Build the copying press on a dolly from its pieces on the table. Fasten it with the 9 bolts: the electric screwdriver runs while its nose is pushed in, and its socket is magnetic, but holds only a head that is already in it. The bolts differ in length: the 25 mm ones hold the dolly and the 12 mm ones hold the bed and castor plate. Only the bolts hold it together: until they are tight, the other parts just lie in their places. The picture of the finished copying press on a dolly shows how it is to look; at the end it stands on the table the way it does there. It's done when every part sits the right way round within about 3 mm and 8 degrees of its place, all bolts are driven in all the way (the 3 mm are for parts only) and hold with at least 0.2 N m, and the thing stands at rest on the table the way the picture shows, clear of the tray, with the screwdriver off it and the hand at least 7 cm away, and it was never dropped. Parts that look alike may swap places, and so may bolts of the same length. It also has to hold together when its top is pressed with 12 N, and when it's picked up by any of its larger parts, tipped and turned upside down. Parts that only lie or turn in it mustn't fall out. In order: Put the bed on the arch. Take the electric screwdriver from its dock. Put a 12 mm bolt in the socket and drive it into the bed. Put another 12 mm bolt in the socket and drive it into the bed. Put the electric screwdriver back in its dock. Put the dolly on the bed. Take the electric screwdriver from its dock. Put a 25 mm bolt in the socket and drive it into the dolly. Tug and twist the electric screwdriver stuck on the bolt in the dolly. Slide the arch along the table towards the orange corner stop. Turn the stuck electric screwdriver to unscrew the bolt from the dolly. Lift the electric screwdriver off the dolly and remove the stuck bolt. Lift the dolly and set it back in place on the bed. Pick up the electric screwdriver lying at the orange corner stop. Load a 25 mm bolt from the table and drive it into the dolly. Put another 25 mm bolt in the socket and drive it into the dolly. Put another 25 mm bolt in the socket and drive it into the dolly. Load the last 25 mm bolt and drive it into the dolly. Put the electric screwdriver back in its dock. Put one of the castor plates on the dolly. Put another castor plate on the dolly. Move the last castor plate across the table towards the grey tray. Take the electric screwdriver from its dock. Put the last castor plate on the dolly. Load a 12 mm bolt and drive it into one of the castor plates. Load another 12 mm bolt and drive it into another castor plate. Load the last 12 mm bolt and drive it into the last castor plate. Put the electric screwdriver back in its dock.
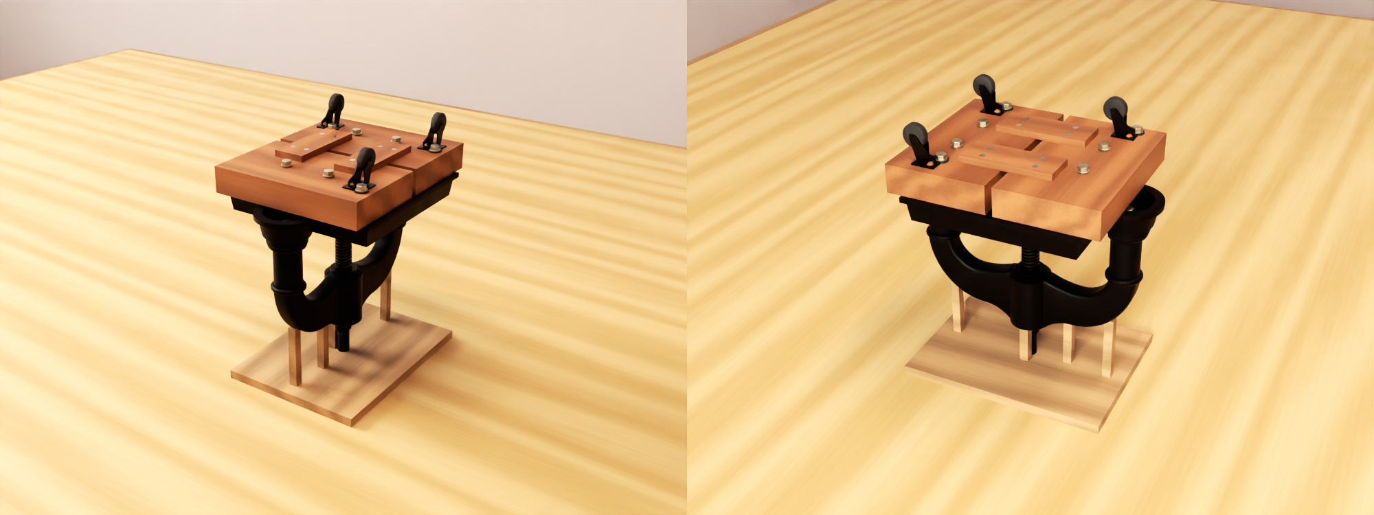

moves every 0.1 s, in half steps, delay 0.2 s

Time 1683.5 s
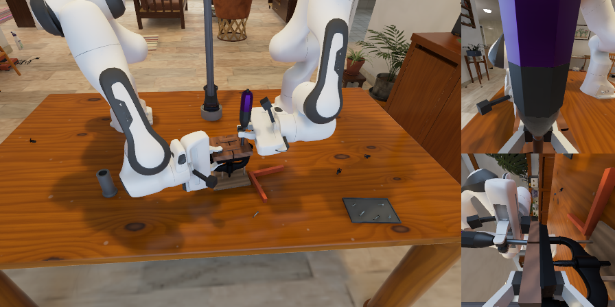C539 R495629413588501547500600499033e406531443 L508611420401500485485495599010e573506482

L503500500501464499500
L503500503501472499500
L501500501501482499500
L503500503501488499500
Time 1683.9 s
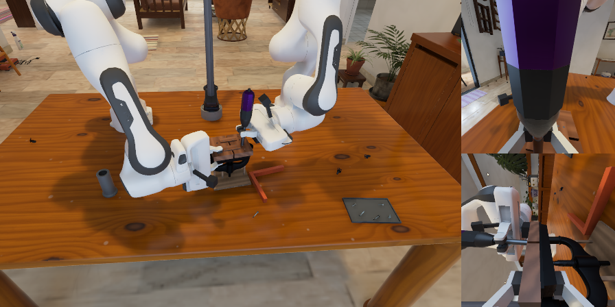C539 R495629413588500547500600499034e406531443 L508611419409500459460495591010e569503489

L501500504501494499500
hold
hold
hold
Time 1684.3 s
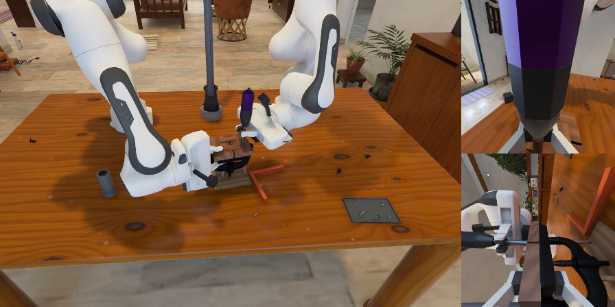C539 R496629413589500546501600499033e406531443 L508611419411500454454495588010e568503491

hold
R496498496
hold
hold
